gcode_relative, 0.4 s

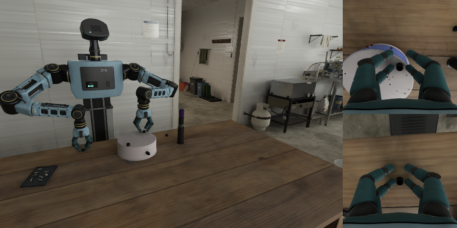R 281 -135 777, -13 0 -99, 4 100 0, 20, tips 19 -19 130, 19 17 130, -19 18 130, -19 -18 130. L 371 199 872, -12 0 -99, -1 100 0, 26, tips 19 21 131, 19 -21 131, -19 -21 131, -19 21 131. Base. Camera 1442 -149 1320, -85 42 -30, 44 90 2

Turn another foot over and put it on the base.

T1 G91 G1 X-0.3 Y-0.6 Z-0.3 A0.0 B0.0 C0.0 S16.3
T1 M100 (thumb) 0.0 4.2 -0.1
T1 M100 (index) 0.0 -4.9 0.2
T1 M100 (middle) 0.0 -4.4 -0.1
T1 M100 (ring) 0.0 5.2 -0.1
